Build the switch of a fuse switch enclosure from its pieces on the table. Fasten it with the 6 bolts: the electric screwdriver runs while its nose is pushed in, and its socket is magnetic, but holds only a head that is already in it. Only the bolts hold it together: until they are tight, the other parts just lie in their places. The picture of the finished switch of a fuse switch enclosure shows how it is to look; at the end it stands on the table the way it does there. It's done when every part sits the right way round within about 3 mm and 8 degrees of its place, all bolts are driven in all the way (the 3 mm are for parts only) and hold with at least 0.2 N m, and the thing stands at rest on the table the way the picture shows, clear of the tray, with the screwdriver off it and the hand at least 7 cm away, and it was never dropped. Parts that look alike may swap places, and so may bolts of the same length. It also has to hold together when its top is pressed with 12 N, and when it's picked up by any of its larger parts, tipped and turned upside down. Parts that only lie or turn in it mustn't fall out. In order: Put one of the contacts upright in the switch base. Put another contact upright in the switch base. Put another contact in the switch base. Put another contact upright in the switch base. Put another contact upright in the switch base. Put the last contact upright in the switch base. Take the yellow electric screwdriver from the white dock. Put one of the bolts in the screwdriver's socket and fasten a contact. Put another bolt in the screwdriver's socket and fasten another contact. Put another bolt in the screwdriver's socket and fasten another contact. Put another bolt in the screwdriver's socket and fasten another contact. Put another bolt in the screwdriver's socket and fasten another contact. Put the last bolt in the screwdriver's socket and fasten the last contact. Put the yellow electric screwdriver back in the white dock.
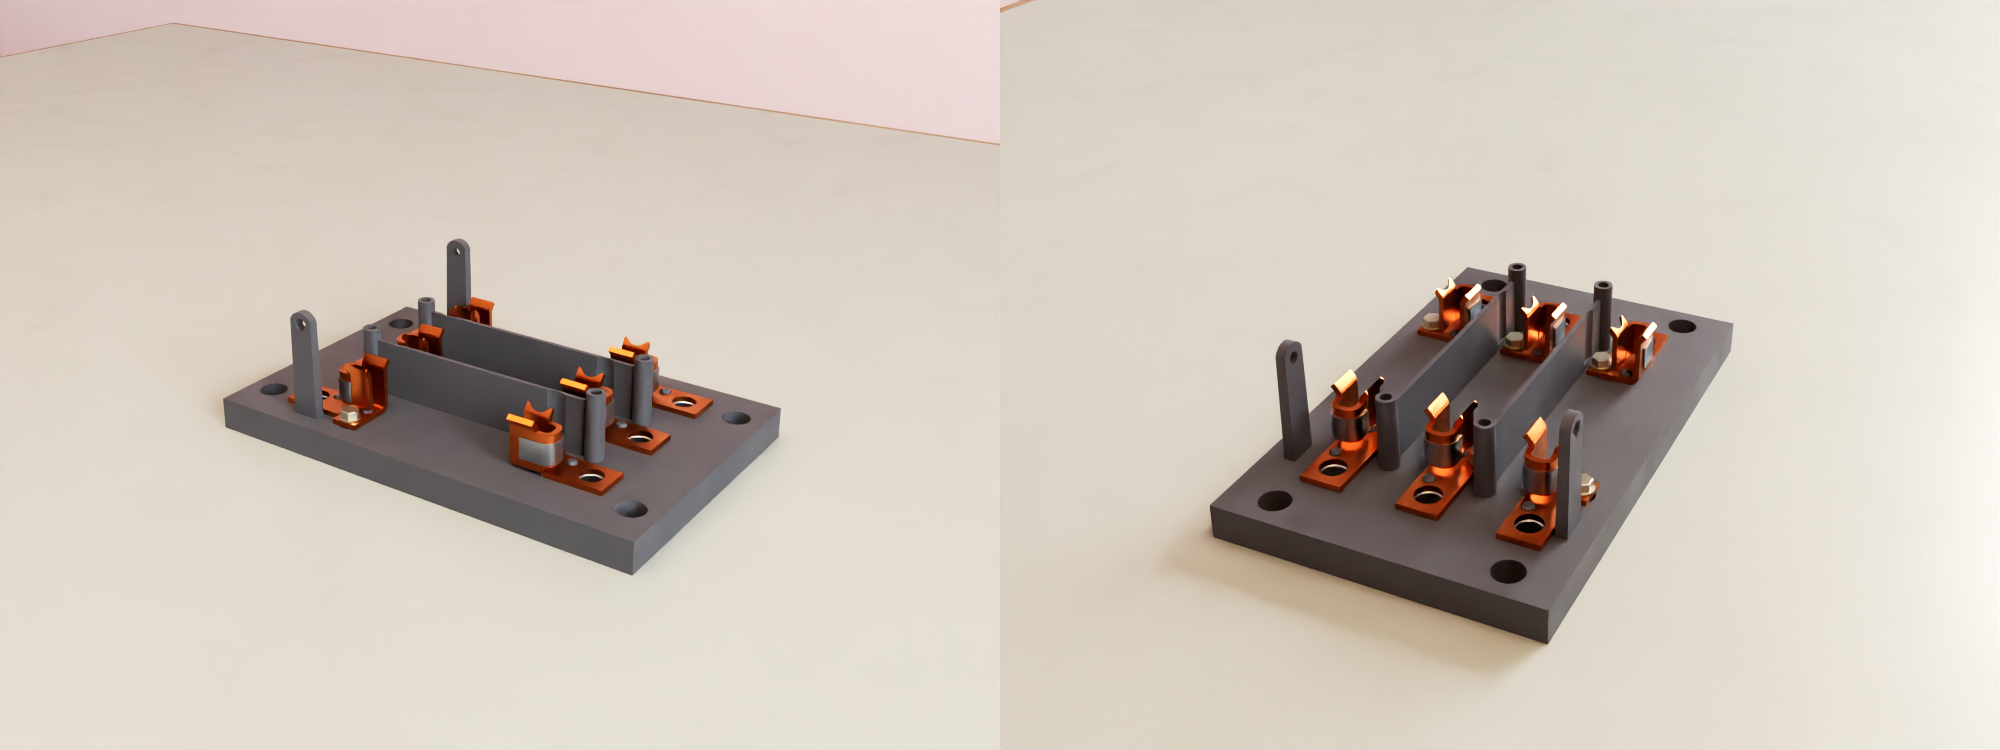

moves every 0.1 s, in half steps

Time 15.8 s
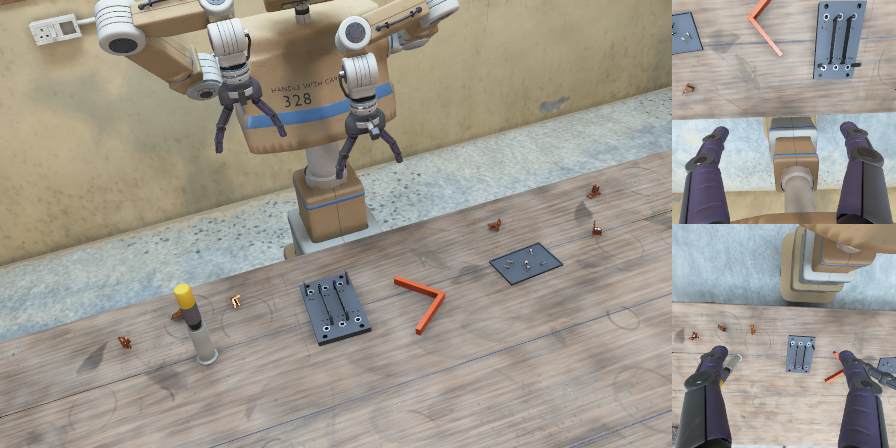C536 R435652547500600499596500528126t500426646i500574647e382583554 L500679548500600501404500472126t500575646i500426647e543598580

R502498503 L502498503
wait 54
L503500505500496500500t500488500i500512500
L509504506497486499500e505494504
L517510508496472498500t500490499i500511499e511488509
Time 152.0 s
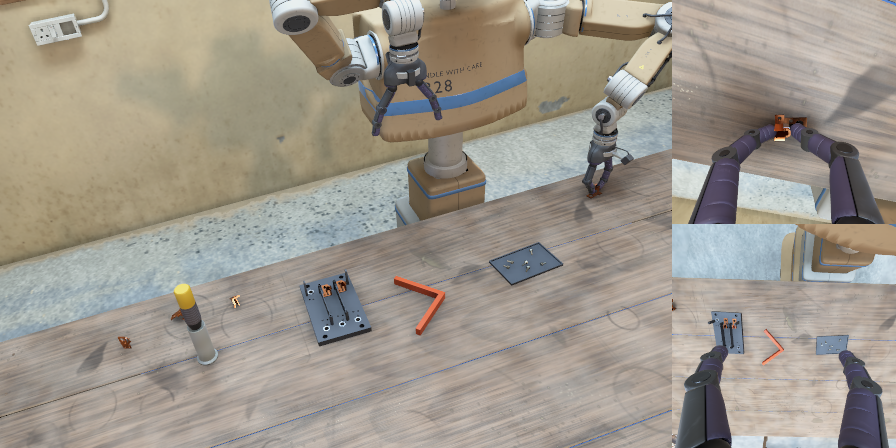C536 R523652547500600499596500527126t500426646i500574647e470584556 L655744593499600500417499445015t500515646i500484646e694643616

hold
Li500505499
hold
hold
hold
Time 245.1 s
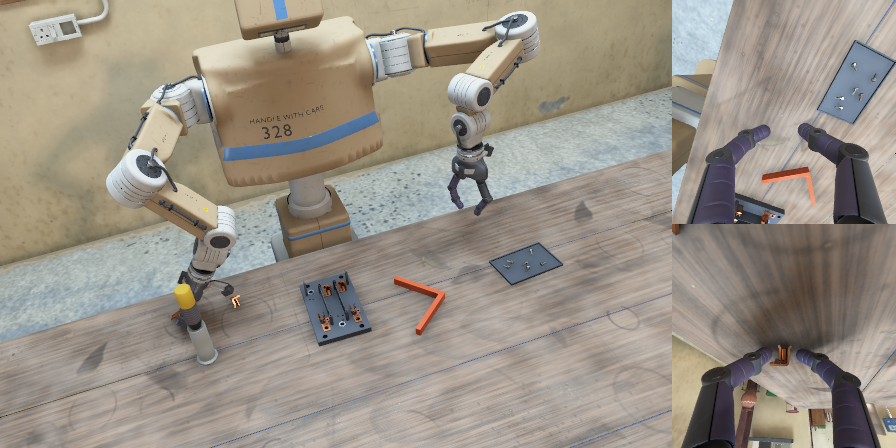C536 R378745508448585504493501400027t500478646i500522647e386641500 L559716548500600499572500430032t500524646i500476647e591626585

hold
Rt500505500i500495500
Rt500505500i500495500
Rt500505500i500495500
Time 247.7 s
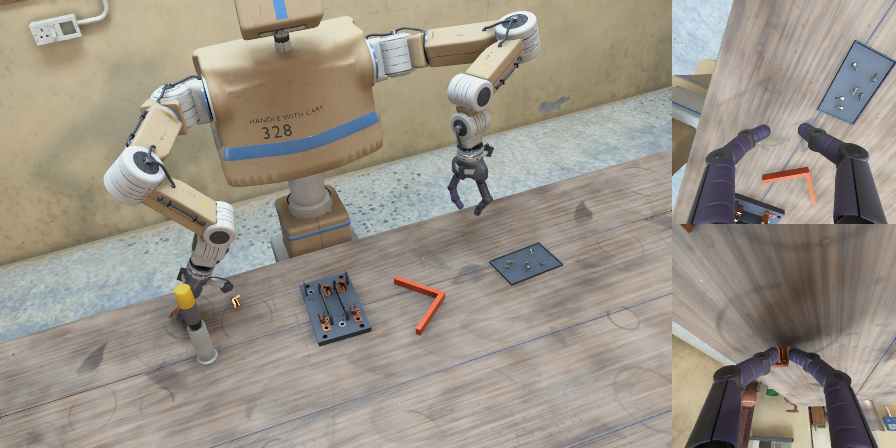C536 R378742508448585504493500400008t500488646i500513647e385638500 L559716548500600499572500430032t500524646i500476647e591626585

R507458503489522495500
R509462506483536490500
R512474507477552487500
R516482506473564485500
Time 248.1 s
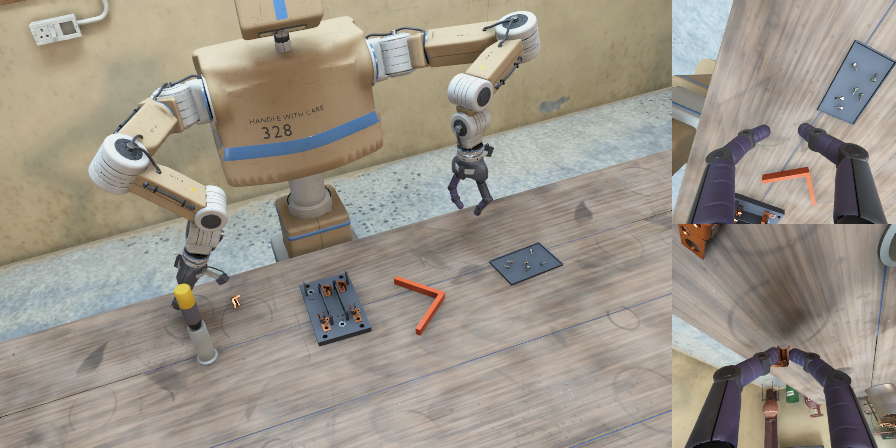C536 R380734509455589505469490405008t500488646i500513647e378632501 L559716548500600499572500430032t500524646i500476647e591626585

R522486507472574483500
R522488507472576483500
R520488508474576483500
R520488508479576483500
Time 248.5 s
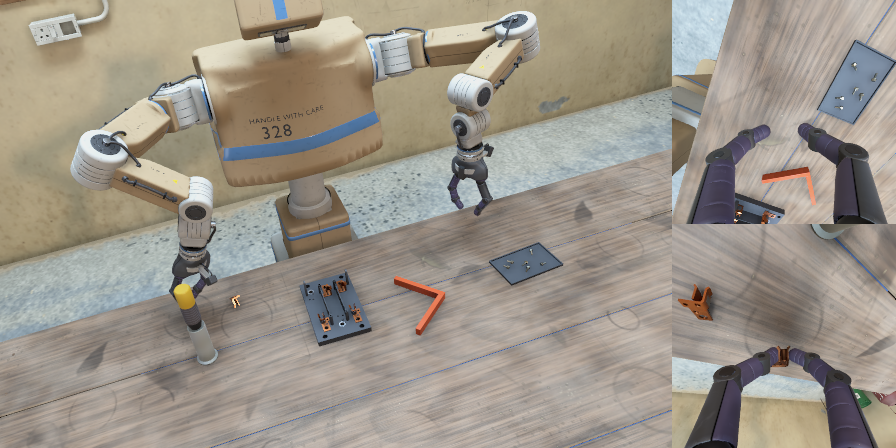C536 R385732510468594507429480433008t500488646i500513647e368630503 L559716548500600499572500430032t500524646i500476647e591626585

R523488509483578485500e461492514
R526488509484580484500
R523488509487580485500
R522488507492580484500
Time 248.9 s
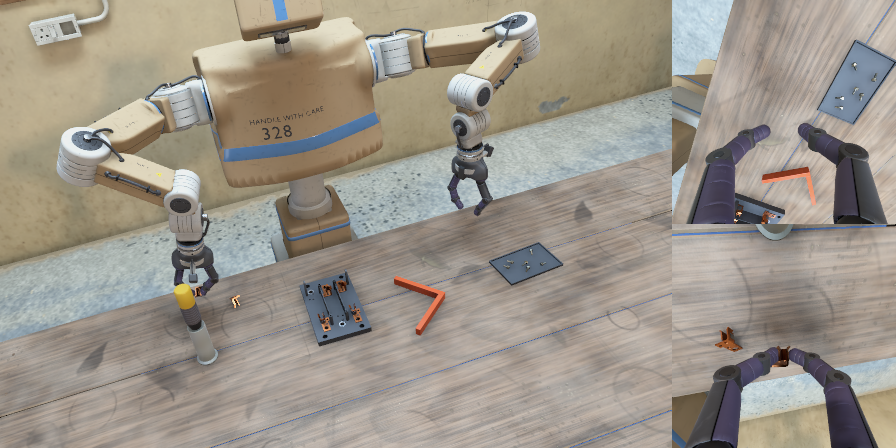C536 R391730511485598509401486491008t500488646i500513647e359629507 L559716548500600499572500430032t500524646i500476647e591627585

R522488507494580484500
R523488509497582485500e457518522
R523488509500580486500
R523488509503582486500
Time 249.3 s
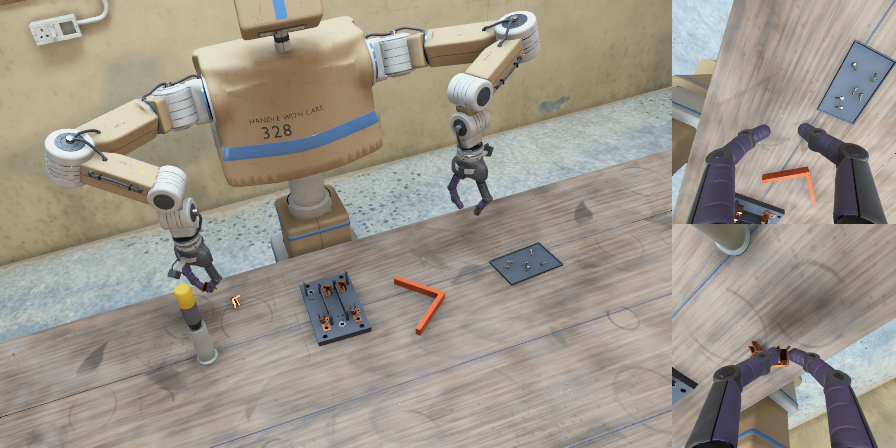C536 R397728512501599510412496547008t500488646i500513647e350632512 L559716548500600499572499430032t500524646i500476647e591626585

R523486509507582486500
R523486509510580486500
R522488507513580487500
R522490507514580485500e471508525
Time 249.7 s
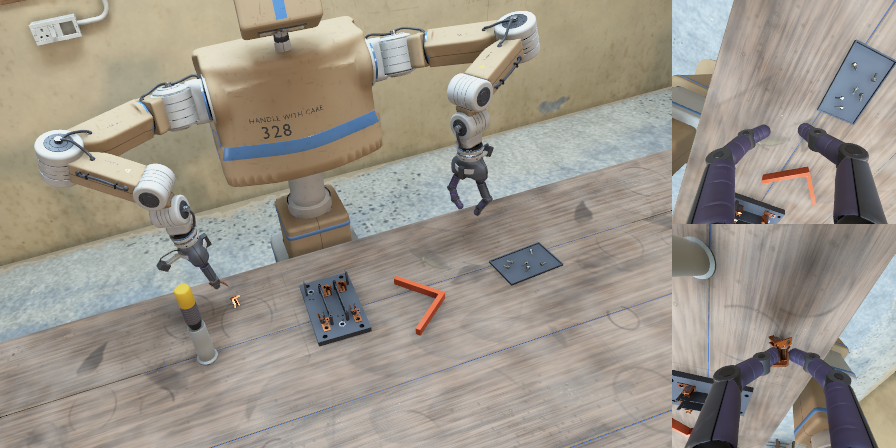C536 R402726513517598511452498588008t500488646i500513647e343634517 L559716548500600499572500430032t500524646i500476647e591626585

R523492509519580485500 Le499500496
R522494507522576485500
R520498508523574487500
R520498508524568489500
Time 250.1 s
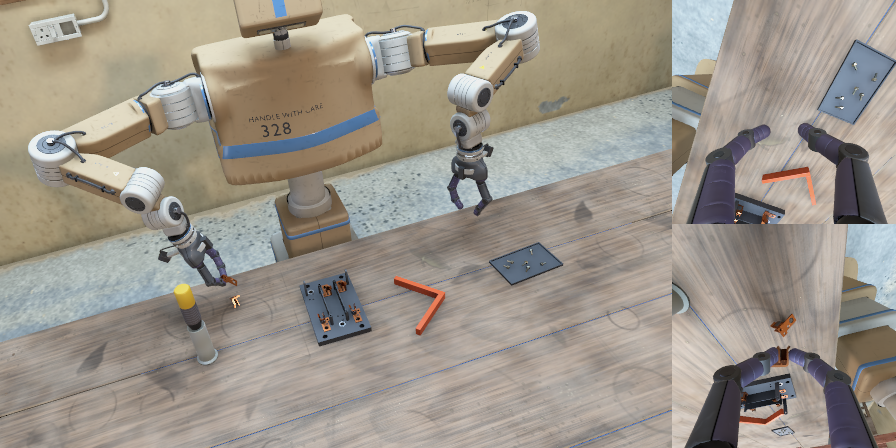C536 R407725514532594511504487599008t500488646i500513647e337637522 L559716548500600499572499430032t500524646i500476647e591626585

R520504508528570488500
R522506507534574486500
R523506509537572487500e487512516
R523508509537570487500
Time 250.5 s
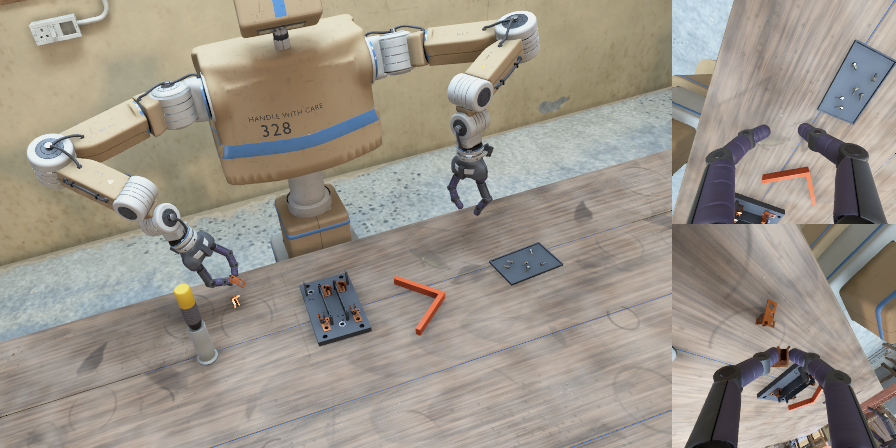C536 R412726516546588512549463579008t500488646i500512647e334640526 L559716548500600499572500430032t500524646i500476647e591626585

R523508509540570488500
R522510507543568488500
R523508509546566486500i500493498
R523508509549564486500
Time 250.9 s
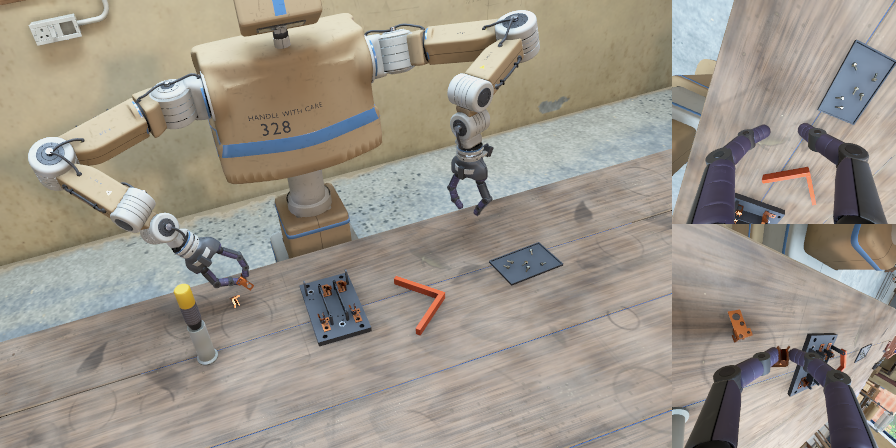C536 R417729517559580512574441533008t500488646i500512647e332644528 L559716548500600499572500430032t500524646i500476647e591626585

R523508509552564487500
R523508509553562489500
R523508509554558487500
R524508508559556487500e504518495
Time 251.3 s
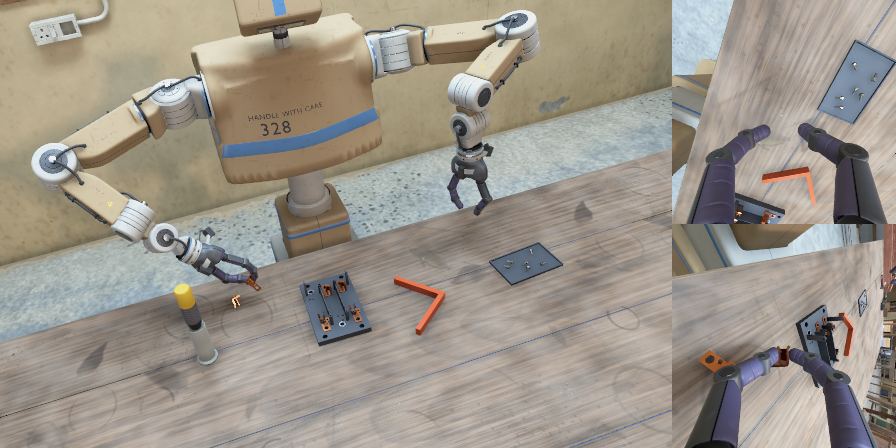C536 R422731519571570512570433475008t500488646i500512647e331648530 L559716548500600499572499430032t500524646i500476647e591626585

R523508509562554487500
R524508508563552486500
R523508509563550486500
R526510509566548487500
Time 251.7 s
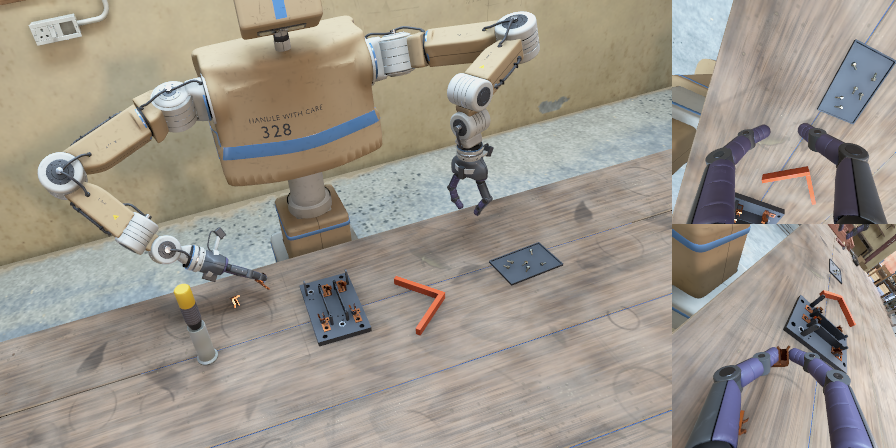C536 R427733520581557512545452425008t500488646i500512647e333653529 L559716548500600499572499430032t500524646i500476647e591627585

R523510509567544489500
R522512507569540487500
R519516507560534489500
R517522508551528490500
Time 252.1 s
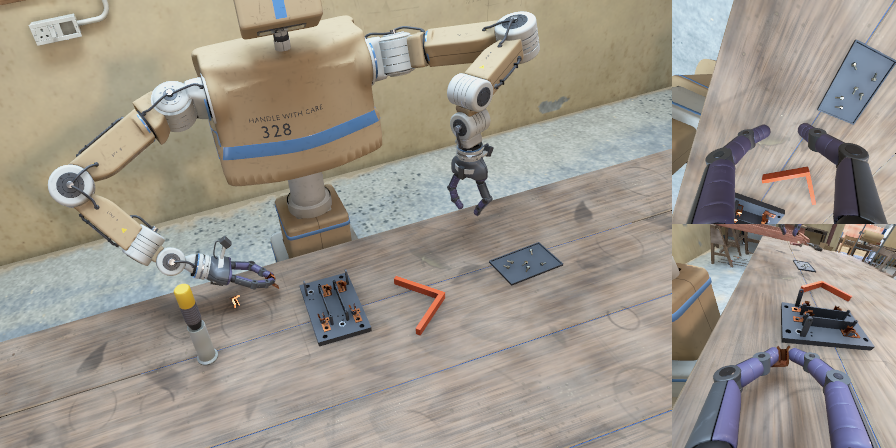C536 R432736522589545512518491402008t500488646i500512647e335660529 L559716548500600499572499430032t500524646i500476647e591627585

R512526507534520494500
R505526504519510497500
R502522503e516516492
R501514502i500493497
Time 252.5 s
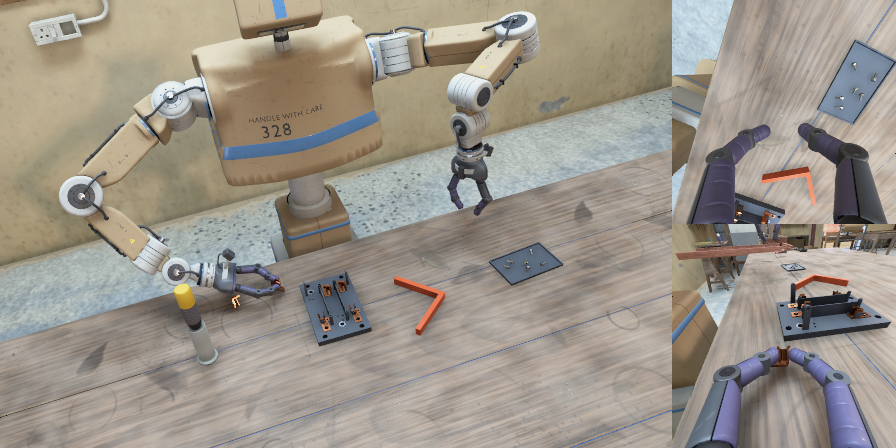C536 R434741522591539512509508401008t500488646i500512647e338666528 L559716548500600499572499430032t500524646i500476647e591627585

R500506500500502500500
hold
Ri500494498
R501500502498500501500
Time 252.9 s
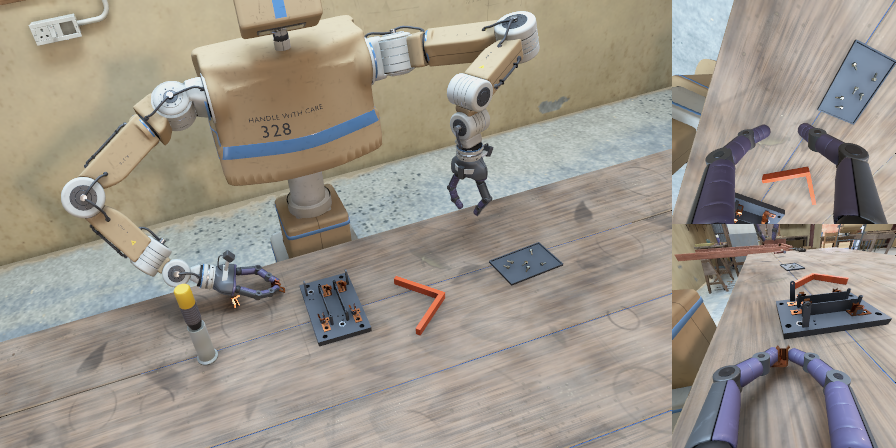C536 R434742522591539511509509401007t500488646i500512646e339666528 L559716548500600499572499430032t500524646i500476647e591627585

hold
hold
hold
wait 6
R498502501497498499500
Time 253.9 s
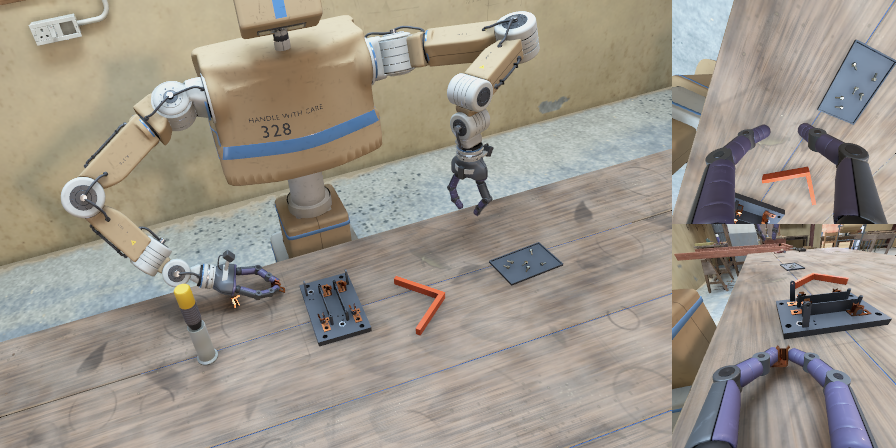C536 R434742522591539511509508401007t500488646i500512646e339666528 L559716548500600499572499430032t500524646i500476647e591627585

R496506501
R491508501497500499500
R490510500497500499500
R490512500
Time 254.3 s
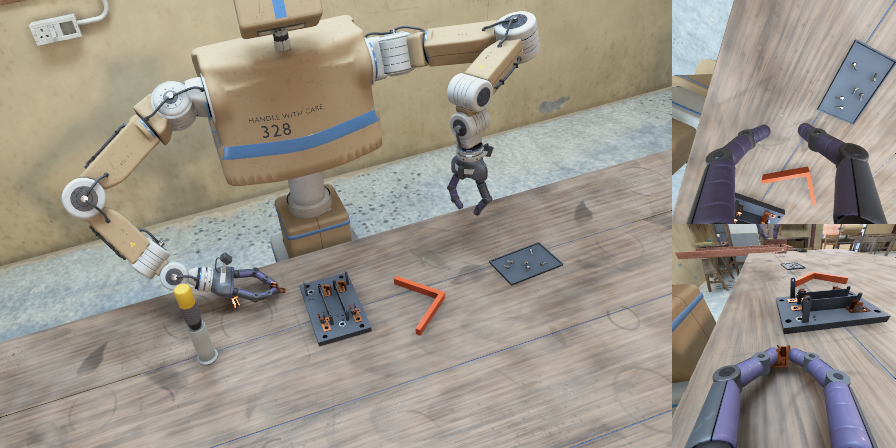C536 R432743522592538511510507401008t500488646i500512647e339667528 L559716548500600499572499430032t500524646i500476647e591627585

R491512501
R491512501
R494508502
R496504501t500505498
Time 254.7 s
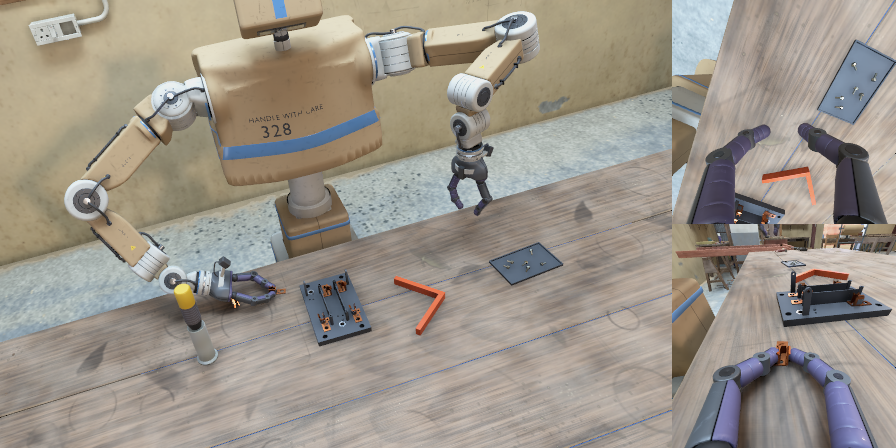C536 R430746522592538511510506401008t500488646i500512647e339668529 L559716548500600499572499430032t500524646i500476647e591627585

hold
hold
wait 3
Rt500503499i500497499
Rt500499500i500499500
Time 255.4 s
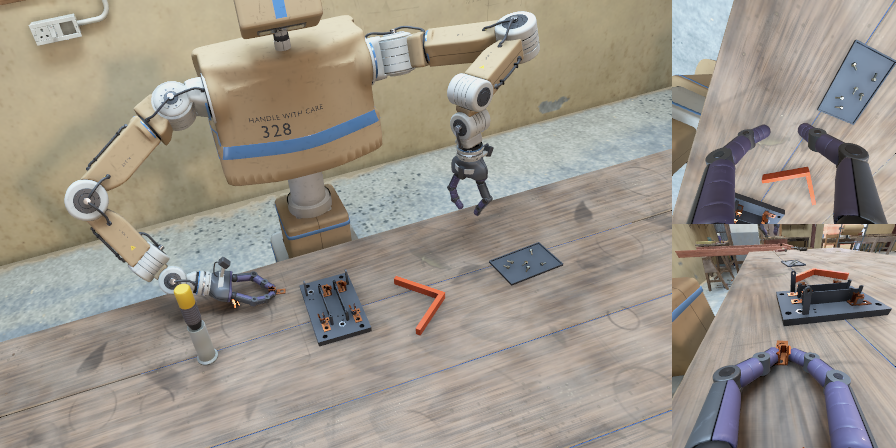C536 R430746522592539511510506401008t500488646i500512647e339668529 L559716548500600499572499430032t500524646i500476647e591627585

Rt500498500i500502500
Rt500496500i500504500
Rt500490500i500511500
Rt500490500
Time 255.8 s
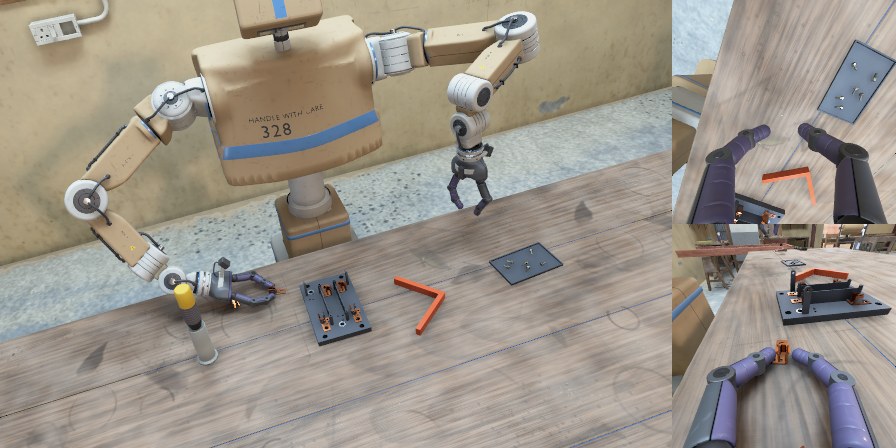C536 R430746522592539511510506401023t500480646i500519647e339668529 L559716548500600499572499430032t500524646i500476647e591627585

hold
hold
hold
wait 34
R498492501
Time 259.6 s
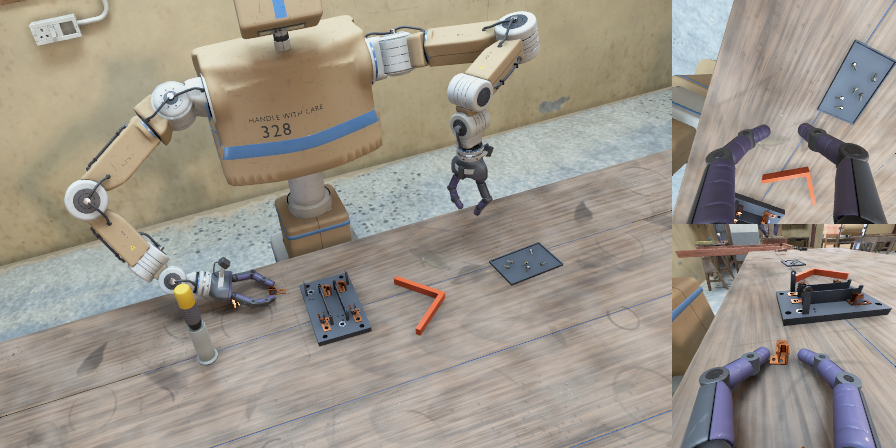C536 R430746522592539511510506401032t500476646i500524647e339668529 L559716548500600499572499430032t500524646i500476647e591627585

R498484501
R496472501498500501500
R494462502495498503500
R492456503485492510500
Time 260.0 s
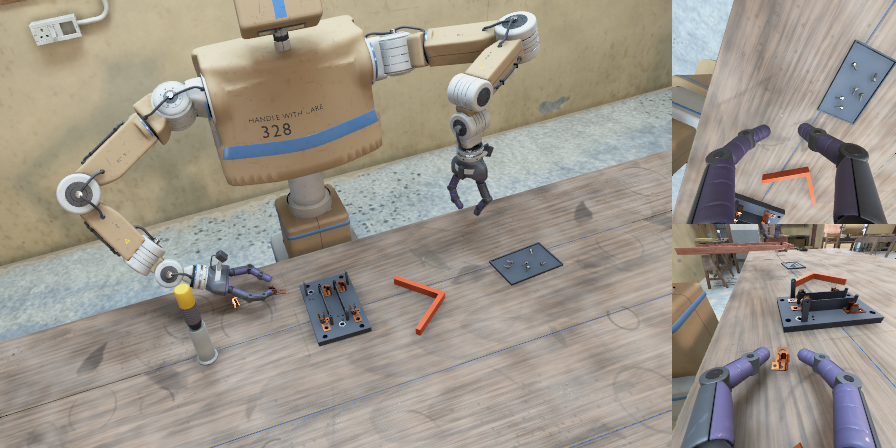C536 R429741522591541511510504401032t500476646i500524647e337664529 L559716548500600499572499430032t500524646i500476647e591627585

R494458502473486518500
R499468503459476528500
R505478504449468535500
R509486503444462538500
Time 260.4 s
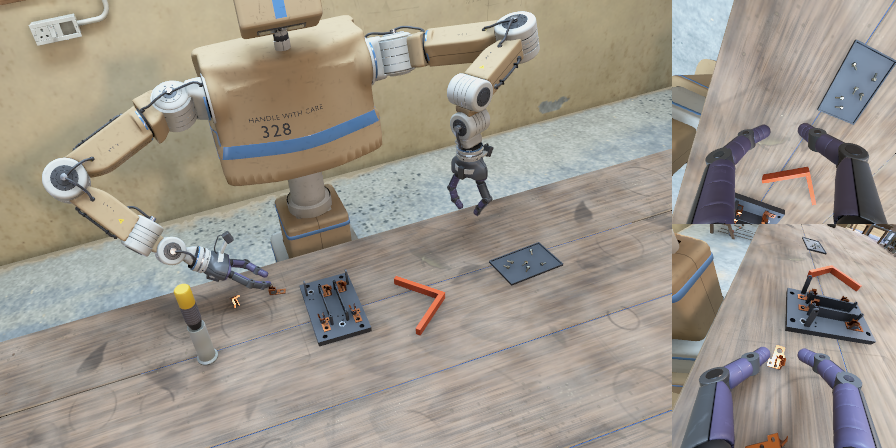C536 R429735522578562510530477407032t500476646i500524647e333655529 L559716548500600499572499430032t500524646i500476647e591627585

R509488503448458540500e527470458
R509490503450452541500
R508490502453448544500
R511490502459446542500
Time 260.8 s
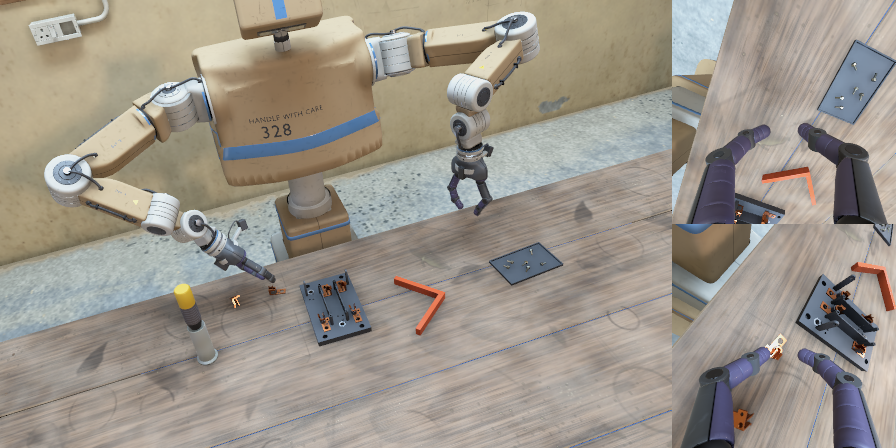C536 R430735522558581508562463431032t500476646i500524647e341650519 L559716548500600499572499430032t500524646i500476647e591627585

R512490504463442545500
R511492502465440545500
R511492502471438546500e657446425
R511496502478438546500
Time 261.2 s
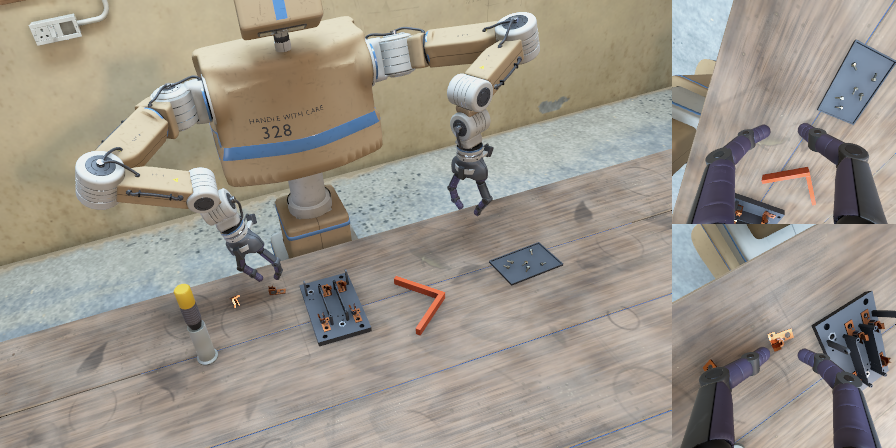C536 R431733521524597502595477479032t500476646i500524647e365642504 L559717548500600499572499430032t500524646i500476647e591627585

R509500503482438546500
R508508504489452537500
R506516506493470526500
R501520504497484514500
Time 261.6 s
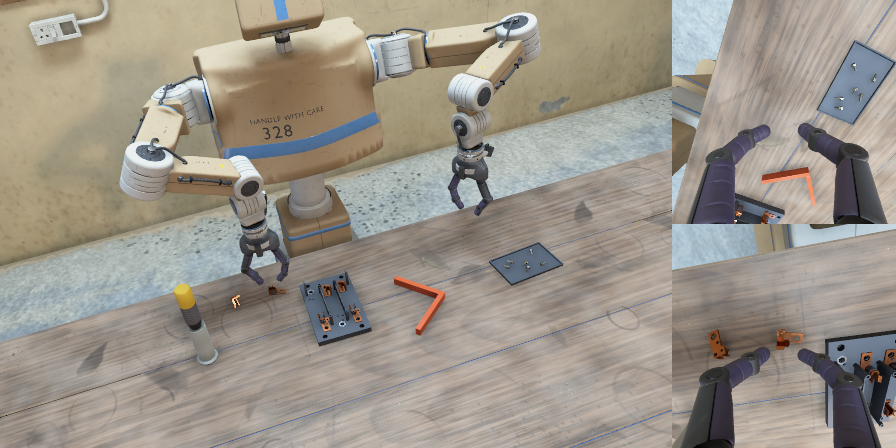C536 R433736521501600499599499510032t500476646i500524647e391637500 L559716548500600499572499430032t500524646i500476647e591627585

R498518504
R497510502
hold
hold
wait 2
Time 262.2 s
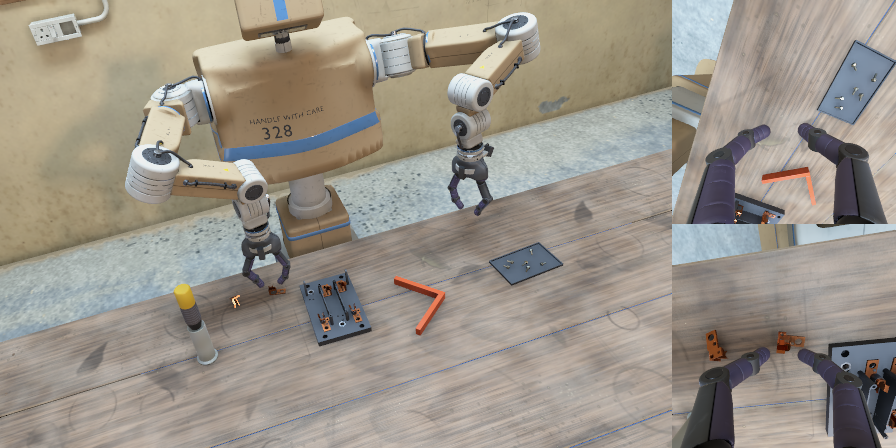C536 R432738522500600499599500511032t500476646i500524647e394639500 L559716548500600499572500430032t500524646i500476647e591627585

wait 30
R498502501
R498508501500502500500
R498516501500504500500
R498524501500508500500
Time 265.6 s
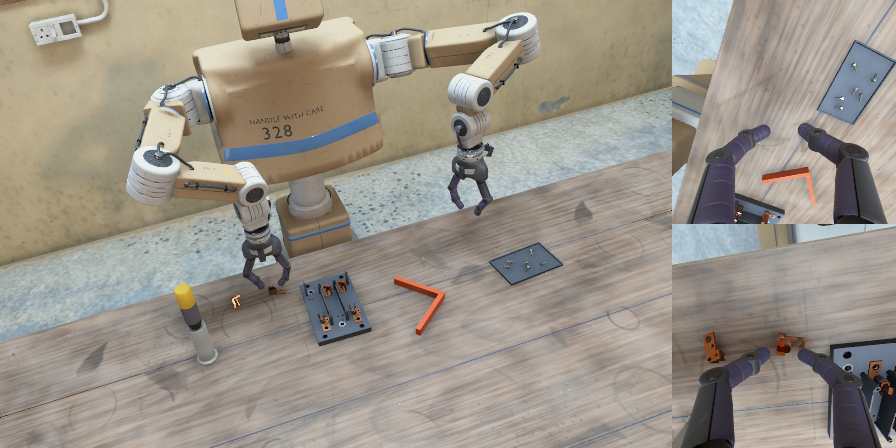C536 R432740521500600499600500510032t500476646i500524647e394641500 L559716548500600499572500430032t500524646i500476647e591627585

R498524504
R498518504502504499500
R498508501502504499500
R498502501500502500500
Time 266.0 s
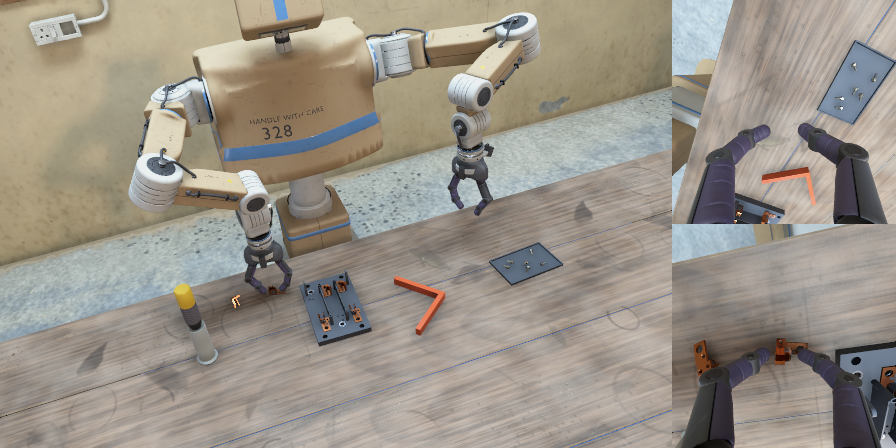C536 R432744522500600500600500506032t500476646i500524647e394644500 L559716548500600499572500430032t500524646i500476647e591627585

hold
Rt500502500i500496499
Rt500505500i500494499
Ri500494500
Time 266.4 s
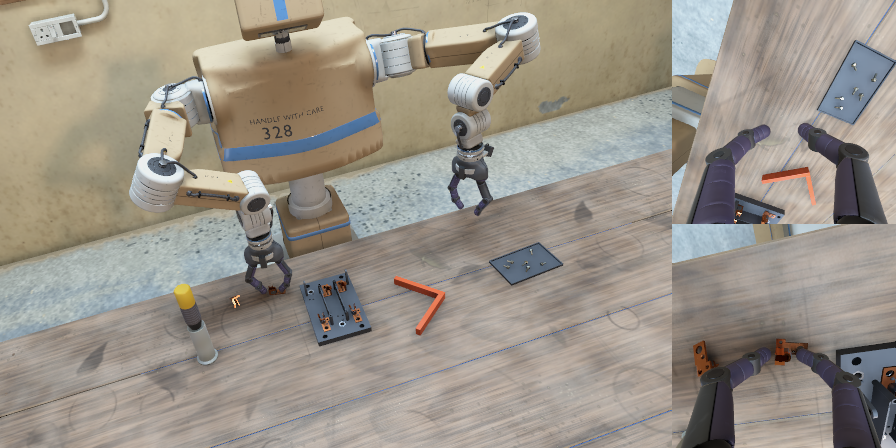C536 R432744522500600500600500506027t500478646i500521646e394644500 L559716548500600499572500430032t500524646i500476647e591627585

Rt500505500i500495500
Rt500505500i500495500
Rt500501500i500498500
Rt500503499i500495498
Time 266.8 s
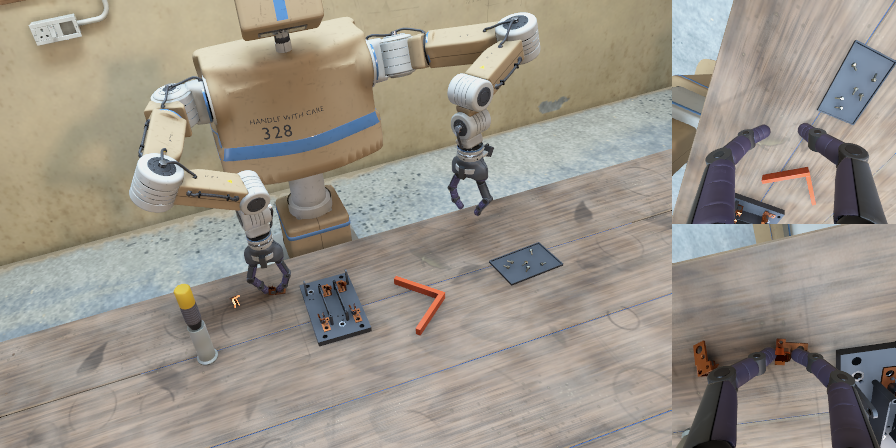C536 R432744522500600500600500506017t500483646i500516647e394644500 L559716548500600499572500430032t500524646i500476647e591627585

hold
Rt500503499i500495498
Rt500503499i500496499
hold
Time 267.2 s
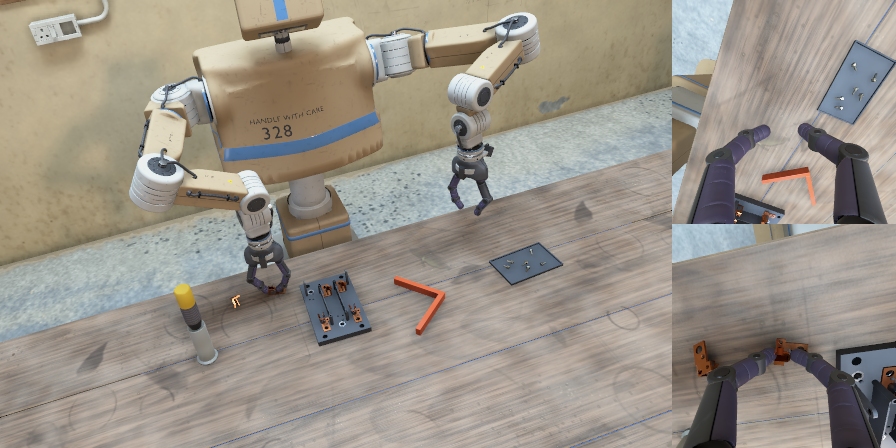C536 R432744522500600500600500506015t500483646i500515646e394644500 L559716548500600499572500430032t500524646i500476647e591627585

hold
hold
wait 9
R498492501
R498484501
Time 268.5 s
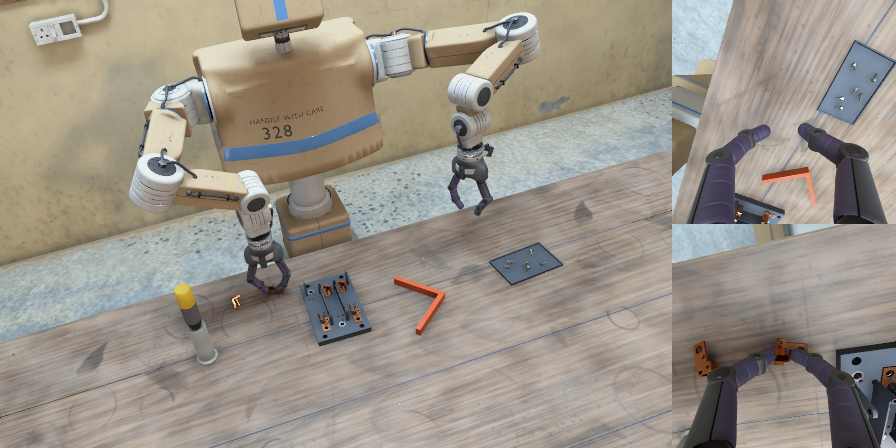C536 R432744522500600500600500506015t500483646i500515646e394644500 L559716548500600499572500430032t500524646i500476647e591627585

R498474501
R498464504500496500500
R502454511500484500500
R508444519500470500500
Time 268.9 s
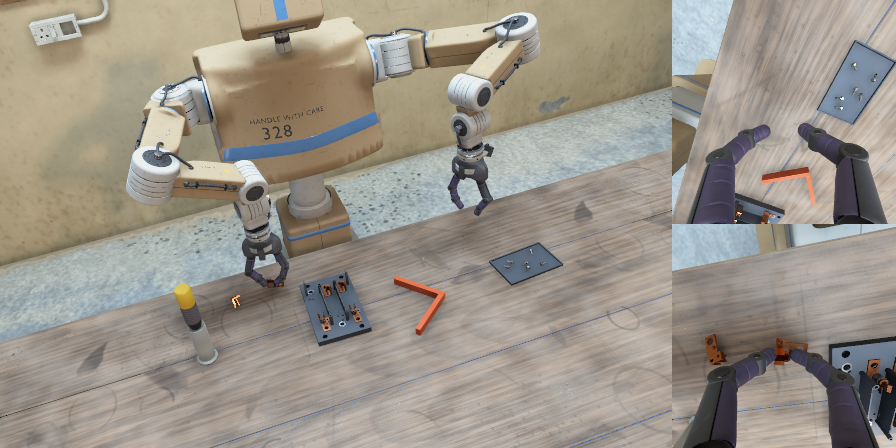C536 R433737522500600499599500511015t500483646i500515646e394639500 L559716548500600499572500430032t500524646i500476647e591627585

R517442532500452500500
R521442541500436500500e540450509
R526446543500428500500
R528454534500428500500
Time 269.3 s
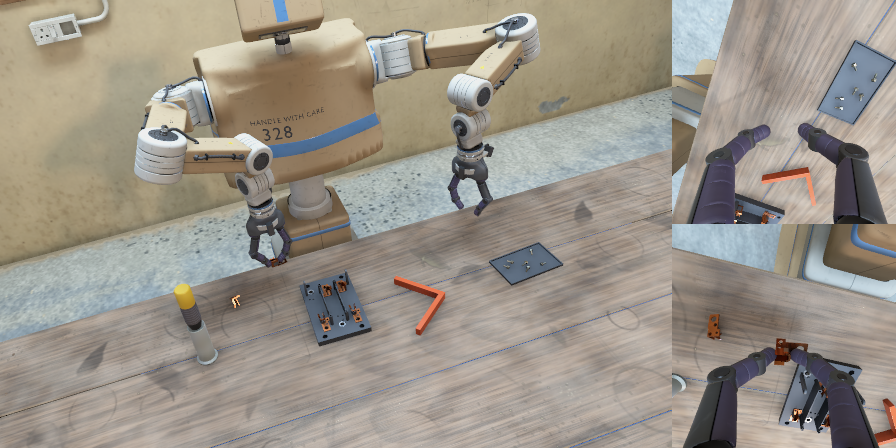C536 R437726530501600499586500550015t500483646i500515646e401629501 L559717548500600499572500430032t500524646i500476647e591628585

R532464515502426499500
R534476494501422497500
R540486473501422497500e512486504
R541496458499426498500
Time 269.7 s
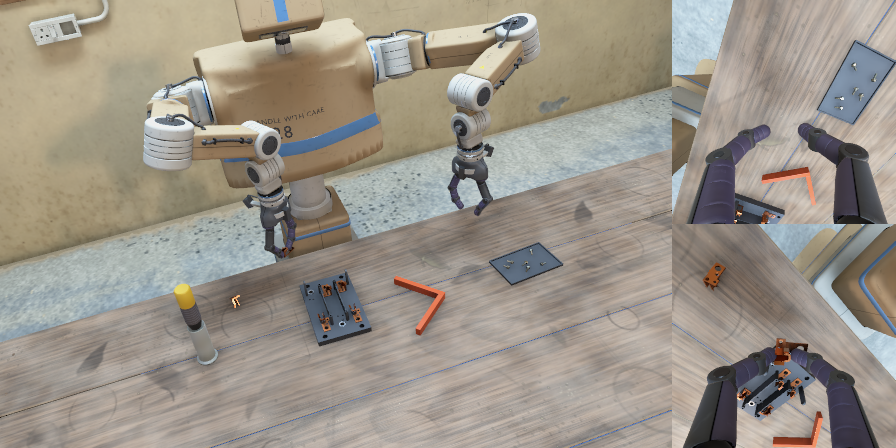C536 R445720529502600500548499588015t500483646i500515646e406625503 L559716548500600499572500430032t500524646i500476647e591627585

R544502447499424498500
R544506444499422498500t500503499
R542508445498426497500
R535514452498434497500
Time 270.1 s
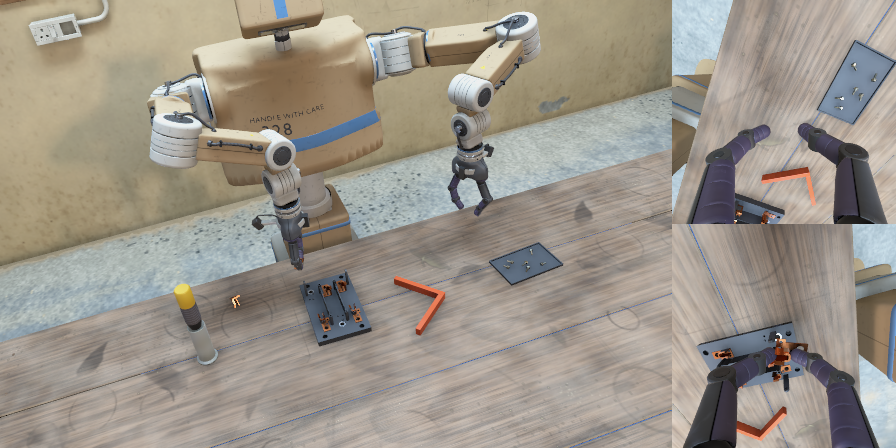C536 R455722518502600501496499600015t500483646i500515646e409625504 L559717548500600499572500430032t500524646i500476647e591627585

R524520464496452498500
R517524479497470499500
R508522490499484498500
R502516499
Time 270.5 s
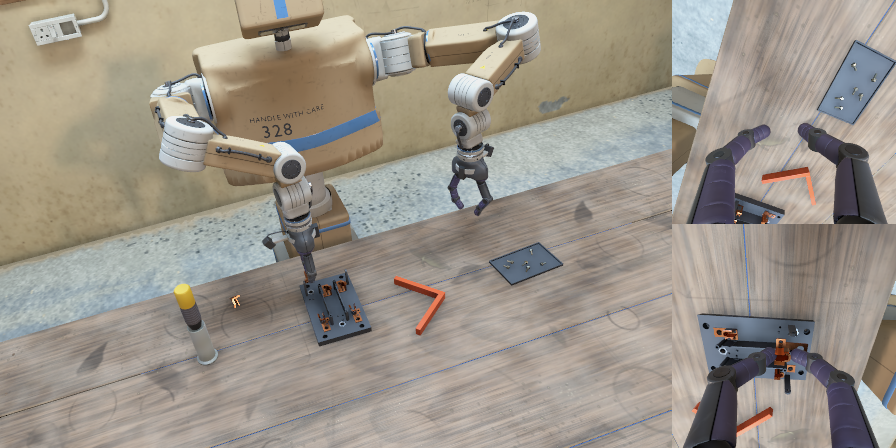C536 R459727512502600501471499596015t500483646i500515646e413627504 L559716548500600499572500430032t500524646i500476647e591626585

R496510501
hold
R498498501
hold
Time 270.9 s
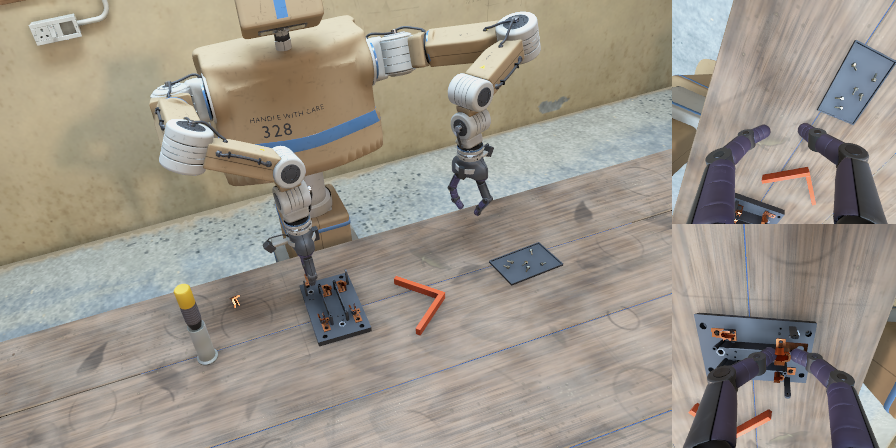C536 R459728512503600501471500596015t500483646i500515646e413629504 L559716548500600499572500430032t500524646i500476647e591626585

hold
hold
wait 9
R496502501e505498504
R496508501
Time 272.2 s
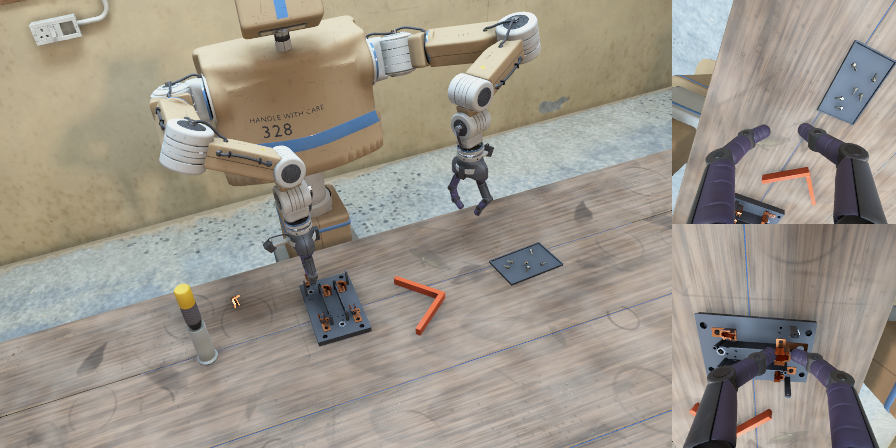C536 R459728512503600501471500596015t500483646i500515646e413628504 L559716548500600499572500430032t500524646i500476647e591627585

R498514501
R498518501
R498526501498500501500
R497528499
